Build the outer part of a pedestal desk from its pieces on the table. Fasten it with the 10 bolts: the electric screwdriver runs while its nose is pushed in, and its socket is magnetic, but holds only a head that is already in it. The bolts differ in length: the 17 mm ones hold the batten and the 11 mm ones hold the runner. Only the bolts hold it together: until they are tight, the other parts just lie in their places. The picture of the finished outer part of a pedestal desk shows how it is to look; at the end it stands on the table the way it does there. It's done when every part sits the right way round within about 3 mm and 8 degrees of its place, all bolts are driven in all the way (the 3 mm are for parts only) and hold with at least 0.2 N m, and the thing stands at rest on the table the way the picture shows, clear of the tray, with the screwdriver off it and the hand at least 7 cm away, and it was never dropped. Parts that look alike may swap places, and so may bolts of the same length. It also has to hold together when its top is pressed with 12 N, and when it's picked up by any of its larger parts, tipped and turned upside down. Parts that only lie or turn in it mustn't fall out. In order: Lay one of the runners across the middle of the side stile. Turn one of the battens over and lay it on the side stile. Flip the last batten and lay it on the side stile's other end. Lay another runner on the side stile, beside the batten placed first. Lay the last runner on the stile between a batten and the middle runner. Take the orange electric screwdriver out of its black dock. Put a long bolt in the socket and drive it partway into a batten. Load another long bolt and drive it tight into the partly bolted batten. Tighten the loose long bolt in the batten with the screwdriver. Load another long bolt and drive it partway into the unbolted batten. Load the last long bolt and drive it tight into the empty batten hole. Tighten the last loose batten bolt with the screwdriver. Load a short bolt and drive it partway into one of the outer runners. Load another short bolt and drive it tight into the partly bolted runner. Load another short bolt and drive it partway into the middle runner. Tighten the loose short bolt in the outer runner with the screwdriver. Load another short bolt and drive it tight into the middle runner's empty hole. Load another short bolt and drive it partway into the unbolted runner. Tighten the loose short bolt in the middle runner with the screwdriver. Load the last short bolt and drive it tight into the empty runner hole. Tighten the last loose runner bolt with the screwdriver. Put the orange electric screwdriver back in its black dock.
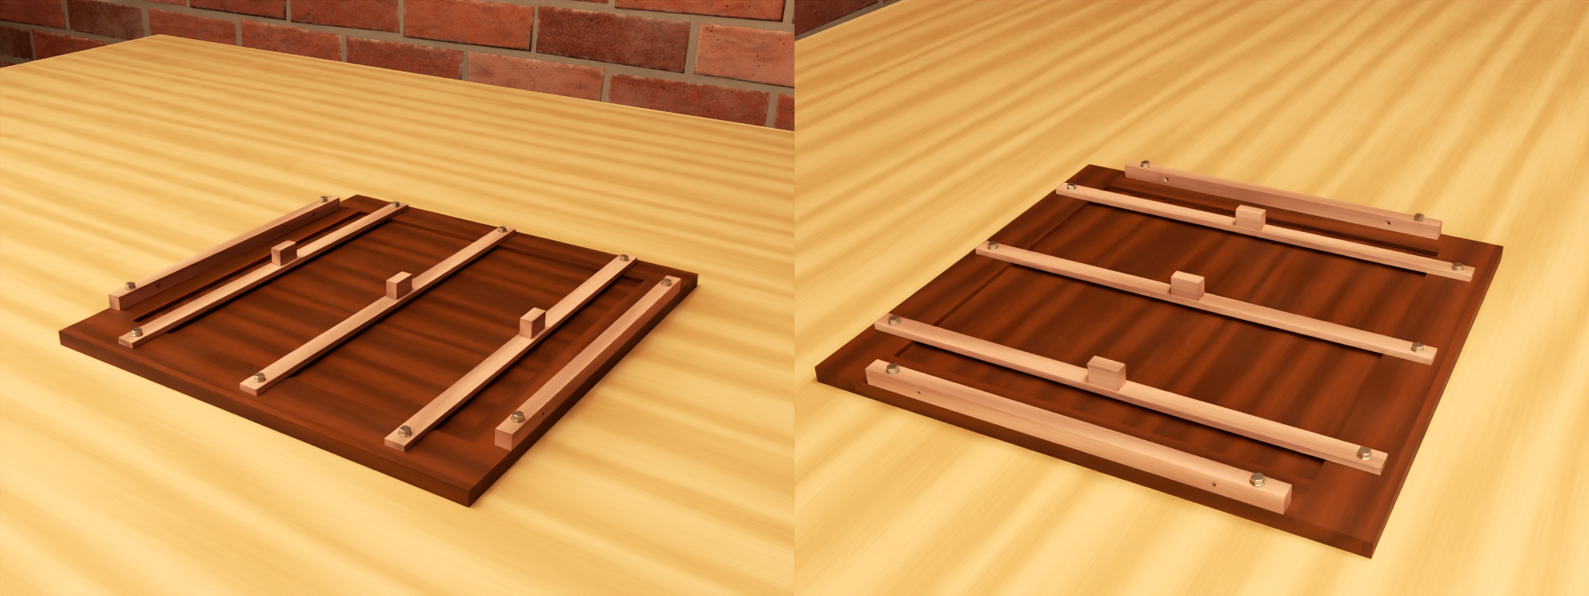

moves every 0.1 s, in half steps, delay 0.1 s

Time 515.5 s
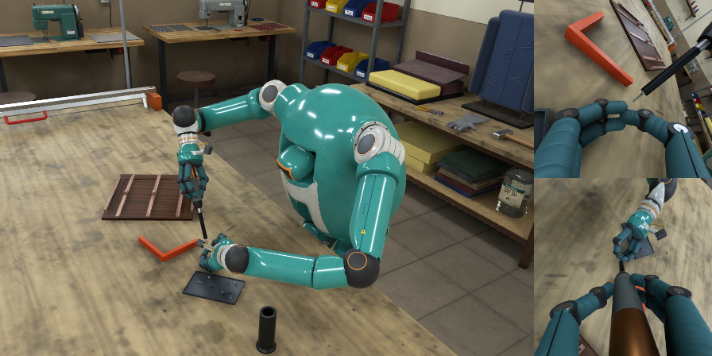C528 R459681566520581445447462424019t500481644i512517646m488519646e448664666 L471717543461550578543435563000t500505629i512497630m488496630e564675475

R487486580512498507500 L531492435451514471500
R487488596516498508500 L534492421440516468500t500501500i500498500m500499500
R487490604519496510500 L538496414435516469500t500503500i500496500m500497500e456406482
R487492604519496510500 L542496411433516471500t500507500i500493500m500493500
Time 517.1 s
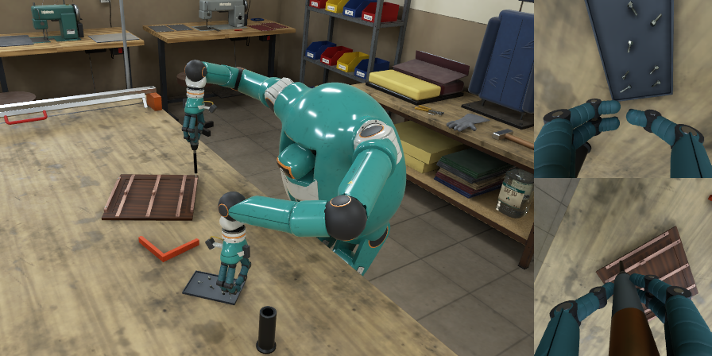C528 R447674653497600493461492408019t500482644i512517646m488519646e487638719 L493716500507599487549508587007t500513629i512489630m488489630e549639467

R493508522505500503500
Re507492502
R498502500
hold
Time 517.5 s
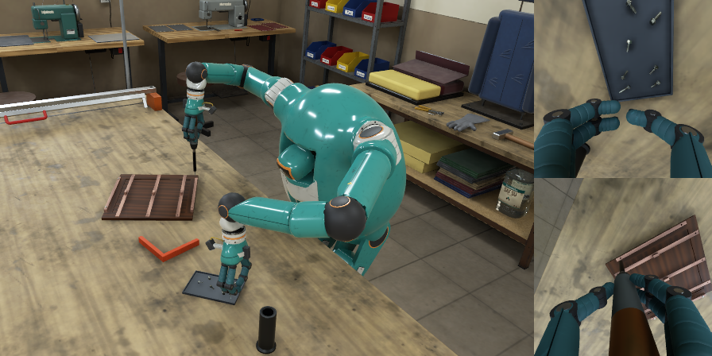C528 R446676658495600496462494408019t500482644i512517646m488519646e489636720 L493715500506599487549508587007t500513629i512489630m488489630e549637467

hold
hold
hold
hold
hold
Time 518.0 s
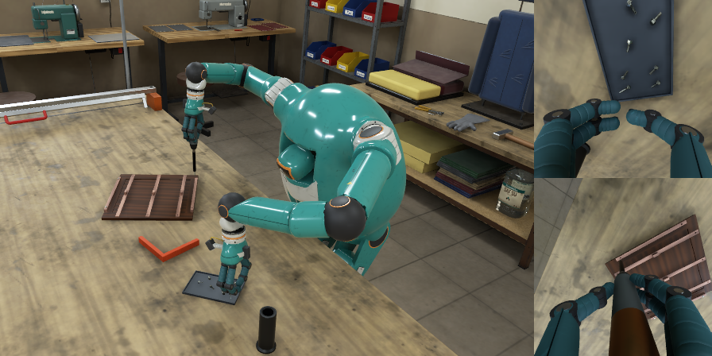C528 R446676658495600496462495408019t500482644i512517646m488519646e489636720 L493715500506599487549508587007t500513629i512489630m488489630e549637467

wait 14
R502500500
R506508499
R510514498
R508512498
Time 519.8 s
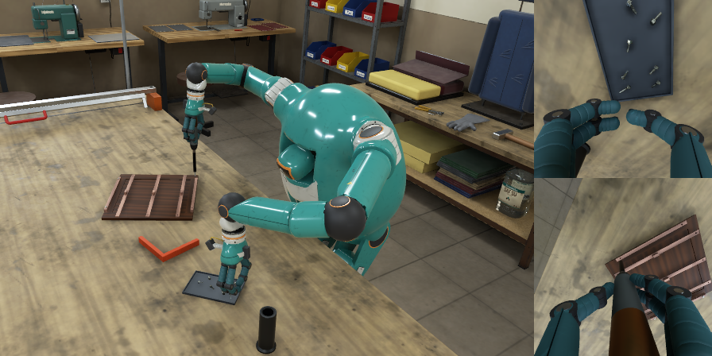C528 R447677658495600496462495408019t500482644i512517646m488519646e490636720 L493715500506599487549508587007t500513629i512489630m488489630e549637467

R501508498
R500504498
hold
hold
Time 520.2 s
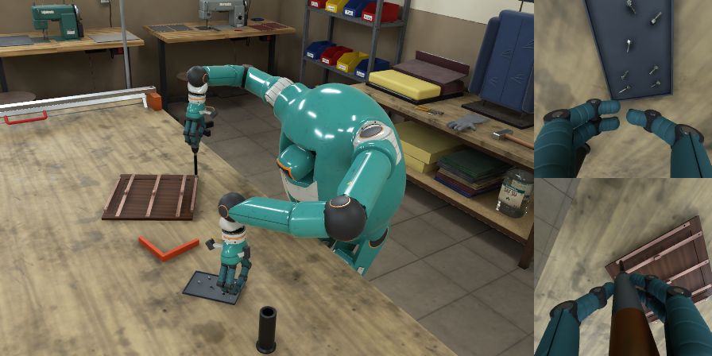C528 R447679657495600496462495408019t500482644i512517646m488519646e490637720 L493715500506599487549508587007t500513629i512489630m488489630e549637467

hold
hold
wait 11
R498500500
hold
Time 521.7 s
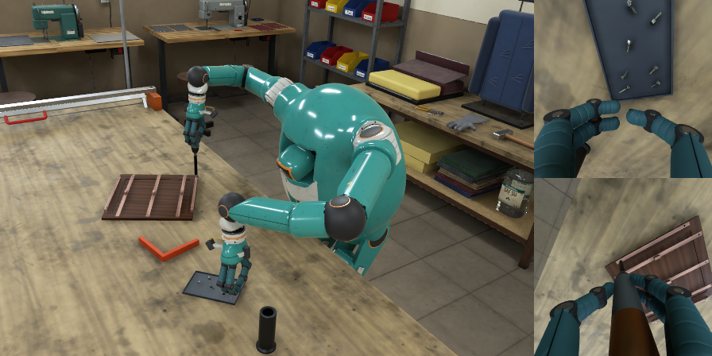C528 R447679657495600496462495408019t500482644i512517646m488519646e490637721 L493715500506599487549508587007t500513629i512489630m488489630e549637467

R499502502
hold
R500502502
R500502500
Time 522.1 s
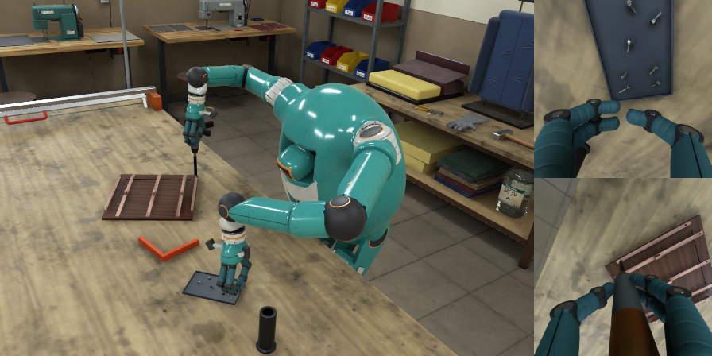C528 R447680658495600496462495408019t500482644i512517646m488519646e491637721 L493715500506599487549508587007t500513629i512489630m488489630e549637467

R500502500
hold
hold
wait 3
R502502500
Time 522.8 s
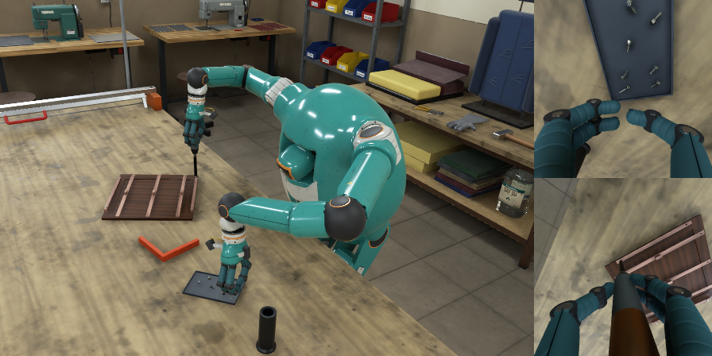C528 R447680658495600496462495408019t500482644i512517646m488519646e491637721 L493715500506599487549508587007t500513629i512489630m488489630e549637467

R502508500
R502510500
R502508500
hold
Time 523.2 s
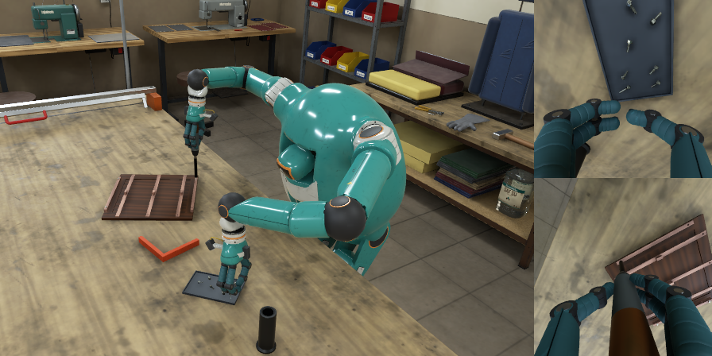C528 R447682658495600496462495408019t500482644i512517646m488519646e491637721 L493715500506599487549508587007t500513629i512489630m488489630e549637467

R500500500
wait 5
R500500500
hold
R500502500
hold
hold
R500500500
hold
hold
hold
hold
Re500512498
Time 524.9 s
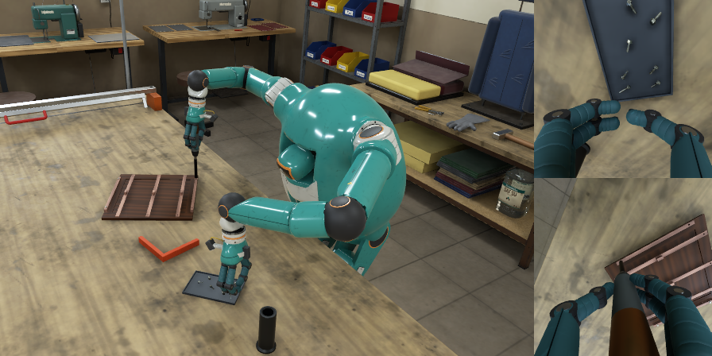C528 R447683657495600496462495408019t500482644i512517645m488519646e491638721 L493715500506599487549508587007t500513629i512489630m488489630e549637467

R498500500
R496500499
R496500499
R497500497
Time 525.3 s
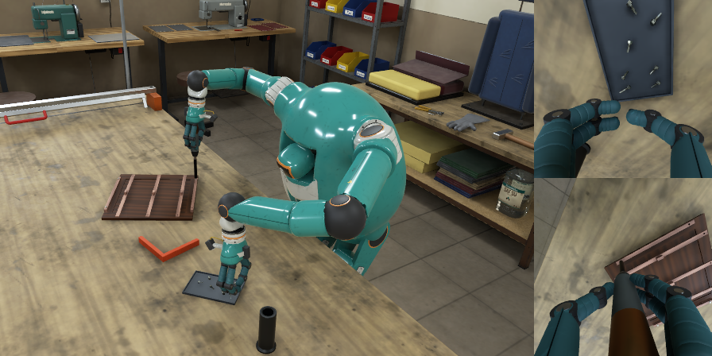C528 R447683657495600496462495408019t500482644i512517645m488519646e491639721 L493715500506599487549508587007t500513629i512489630m488489630e549637468

R501498496
R504498499
R505500503
R503500503
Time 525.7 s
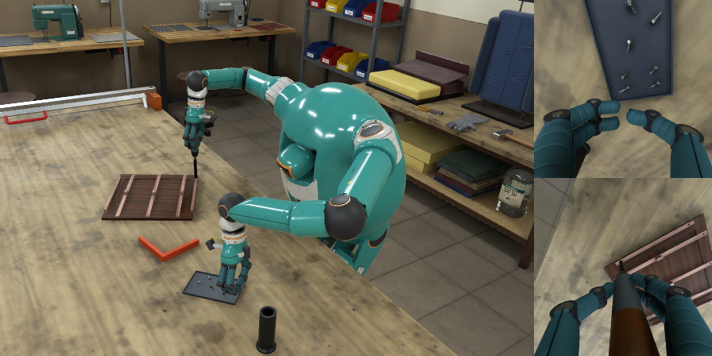C528 R447683657495600496462495408019t500482644i512517645m488519646e490639720 L493715500506599487549508587007t500513629i512489630m488489630e549637468

R499500504
R496500501
R496500499
R499500496
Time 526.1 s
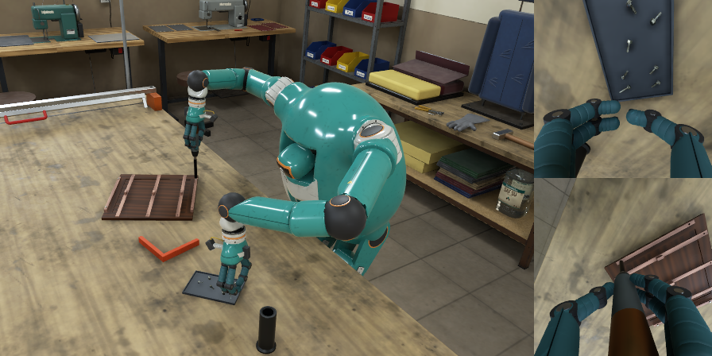C528 R447683658495600496462494408019t500482644i512517645m488519646e491639721 L493715500506599487549508587007t500513629i512489630m488489630e549637468

hold
R502500500
hold
R500500502
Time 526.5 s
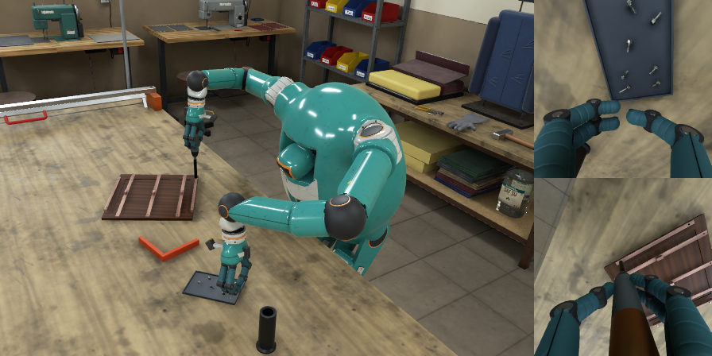C528 R447683657495600496462495408019t500482644i512517645m488519646e491639720 L493715500506599487549508587007t500513629i512489630m488489630e549637468

hold
hold
hold
Re497522497
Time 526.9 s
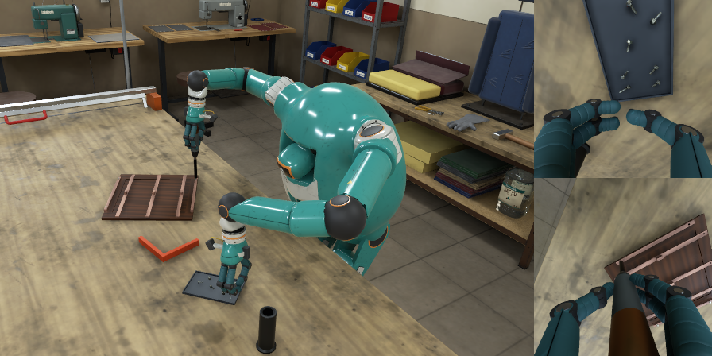C528 R447683657495600496462495408019t500482644i512517645m488519646e491639721 L493715500506599487549508587007t500513629i512489630m488489630e549637468

hold
hold
hold
R500502500
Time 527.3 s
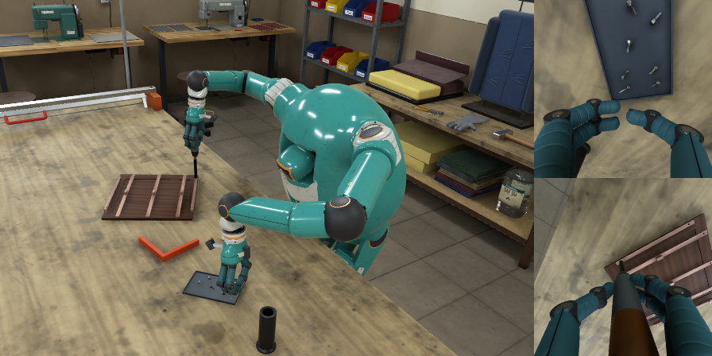C528 R447683657495600496462494408019t500482644i512517645m488519646e491642720 L493715500506599487549508587007t500513629i512489630m488489630e549637467

R500508500
R500514500
R500514500
R500514500
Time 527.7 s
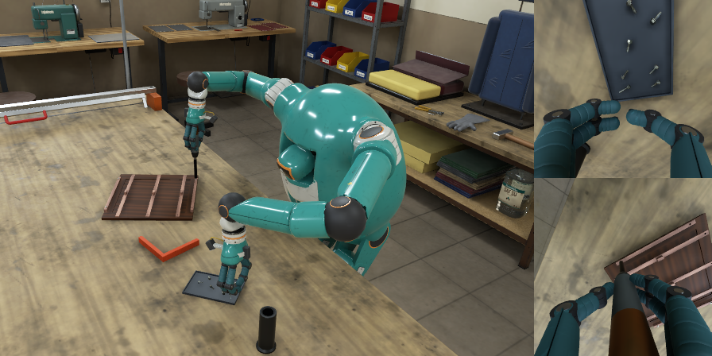C528 R447684657495600496462495408019t500482644i512517645m488519646e491642720 L493715500506599487549508587007t500513629i512489630m488489630e549637467

R500514500
R500516500
R499518502
R500518502t500528485m500477490
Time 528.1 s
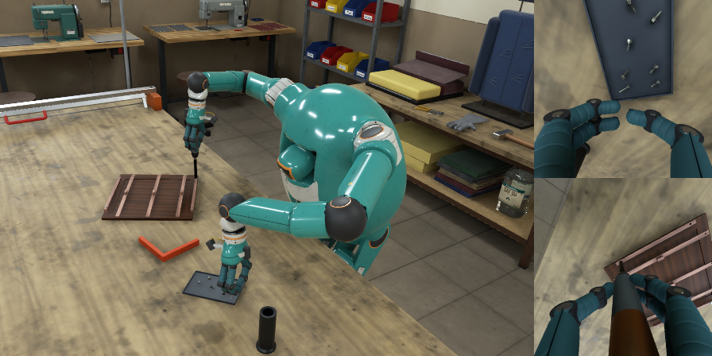C528 R447684657495600496462495408019t500482644i512517645m488519645e491642720 L493715500506599487549508587007t500513629i512489630m488489630e549637467

R500520502
hold
hold
hold
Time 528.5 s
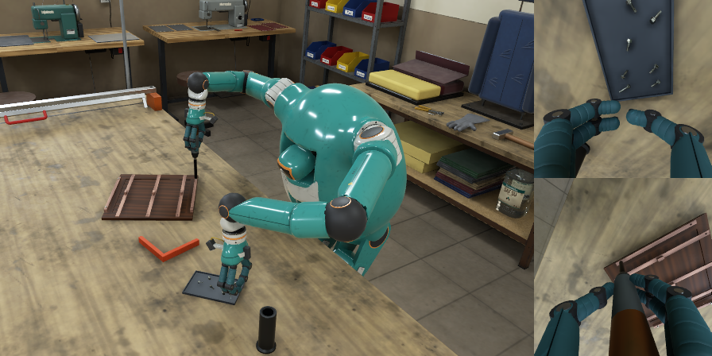C528 R447684657495600496462495408019t500482643i512517645m488519645e491642720 L493715500506599487549508587007t500513629i512489630m488489630e549637467

hold
hold
hold
hold
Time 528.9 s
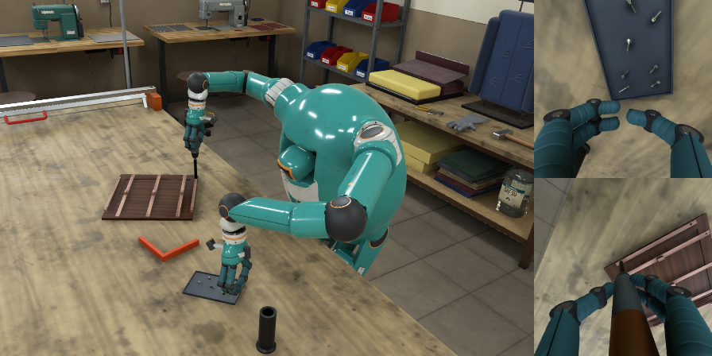C528 R447685657495600496462495408019t500482643i512517645m488519645e491642720 L493715500506599487549508587007t500513629i512489630m488489630e549637467

Re504516499
hold
R500520500
hold
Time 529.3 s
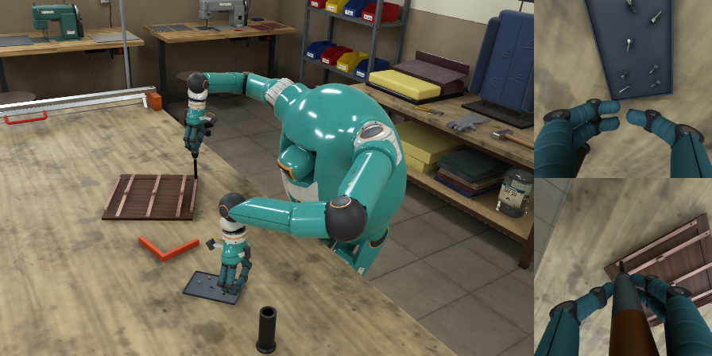C528 R447685657495600496462495408019t500482643i512517645m488519645e491644720 L493715500506599487549508587007t500513629i512489630m488489630e549637467

hold
hold
hold
hold
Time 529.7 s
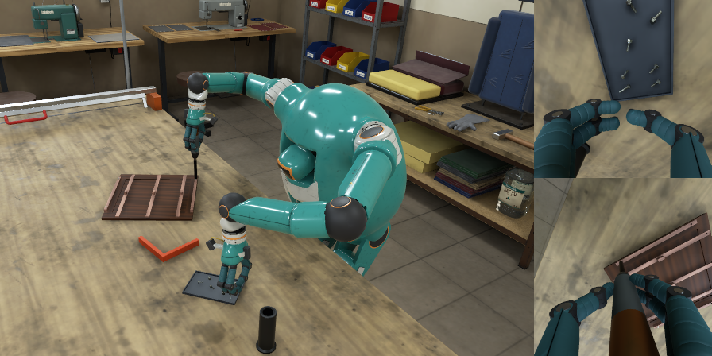C528 R447685657495600497462495408019t500482643i512517645m488519645e490643720 L493715500506599487549508587007t500513629i512489630m488489630e549637467

hold
R499520502
hold
hold
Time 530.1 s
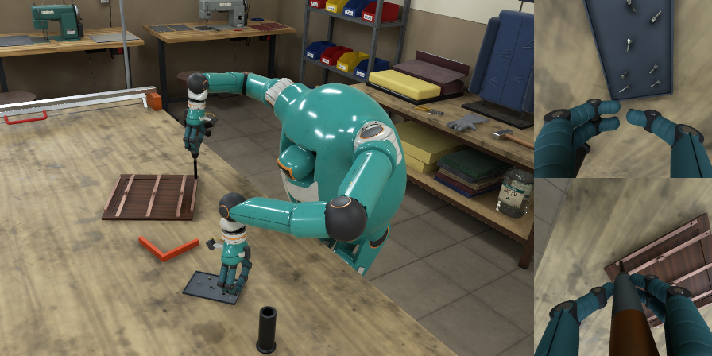C528 R447685657495600496462495408019t500482643i512517645m488519645e491643720 L493715500506599487549508587007t500513629i512489630m488489630e549637467

hold
hold
R500514502
R500502502e505492503
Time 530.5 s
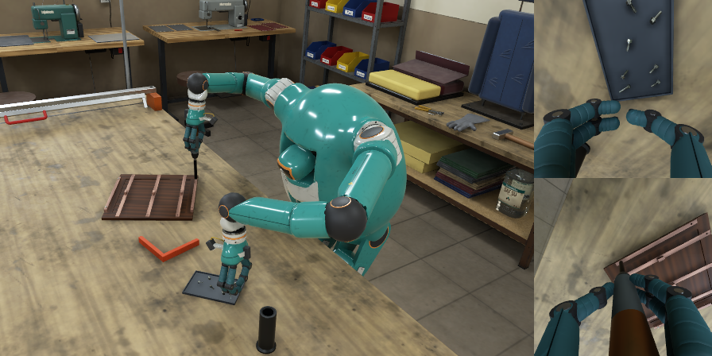C528 R447685657495600496462495408019t500482643i512517645m488519645e491644720 L493715500506599487549508587007t500513629i512489630m488489630e549637467

R496496509493500496500e514488507
R489500521483500490500e525500510 Le500502498
R483506529478502487500
R480506534474500486500
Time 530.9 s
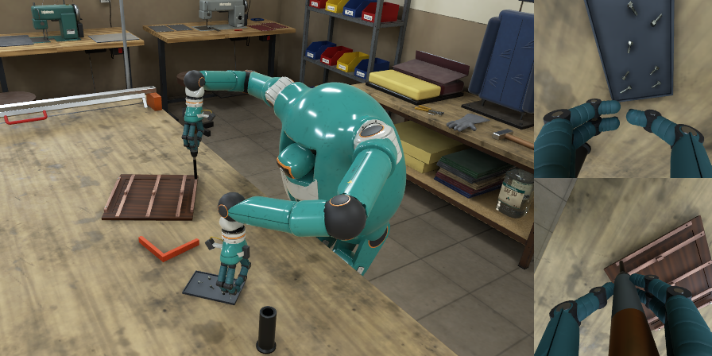C528 R445685661501599486461488409019t500482643i512517645m488519646e494644721 L493716500507599487549508587007t500513629i512489630m488489630e549638467

R478506534473500484500
R477512533473500482500
R480512528476500485500
R485512522481500488500
